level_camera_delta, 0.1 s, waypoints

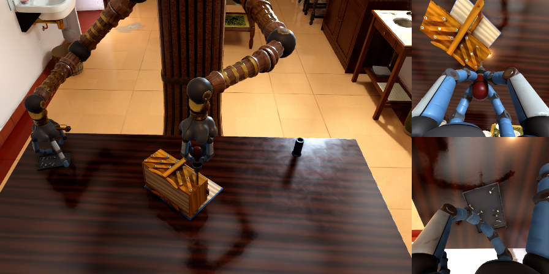R -716 1169 1211, 1 100 1, -73 1 -68, 10, tips 0 -15 163, 146 0 158, 0 15 163, -146 0 157. L -16 895 913, -3 100 -2, 71 3 70, 28, tips 0 23 178, 23 -1 177, 0 -24 178, -24 0 178. Base. Camera 1982, 1 66 75, 100 -2 0

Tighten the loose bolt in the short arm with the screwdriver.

R500500500500499499499t500500500i500500500m500500499r501500500 L500502500502500499486t497473482i462501473m499542469r539499472 B500500500
